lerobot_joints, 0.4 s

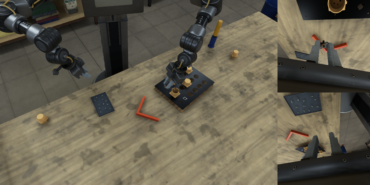R joints 93 40 -97 96 -69 28 40, 505 -196 232, -22 45 -87, -93 -36 4, 28. L joints 95 33 -116 83 -53 21 68, 584 223 154, -3 -34 -94, 97 21 -11, 20. Torso joints 766. Base. Camera 1264 -92 1047, -58 13 -80, 19 98 3
{"right_j1.pos": 93.4, "right_j2.pos": 40.1, "right_j3.pos": -97.0, "right_j4.pos": 96.1, "right_j5.pos": -68.6, "right_j6.pos": 27.6, "right_j7.pos": 39.5, "right_grip.pos": 25, "left_j1.pos": 95.2, "left_j2.pos": 32.8, "left_j3.pos": -115.8, "left_j4.pos": 83.2, "left_j5.pos": -53.0, "left_j6.pos": 20.6, "left_j7.pos": 67.6, "left_grip.pos": 18, "t1.pos": 766.4, "forward.pos": 0.0, "left.pos": 0.0, "turn_left.pos": 0.0}

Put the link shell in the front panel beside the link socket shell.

{"right_j1.pos": 107.7, "right_j2.pos": 43.7, "right_j3.pos": -112.2, "right_j4.pos": 100.3, "right_j5.pos": -71.6, "right_j6.pos": 23.1, "right_j7.pos": 31.3, "right_grip.pos": 25, "left_j1.pos": 93.5, "left_j2.pos": 26.0, "left_j3.pos": -125.3, "left_j4.pos": 60.2, "left_j5.pos": -55.7, "left_j6.pos": 32.6, "left_j7.pos": 60.3, "left_grip.pos": 0, "t1.pos": 765.4, "forward.pos": 0.0, "left.pos": 0.0, "turn_left.pos": 0.0}
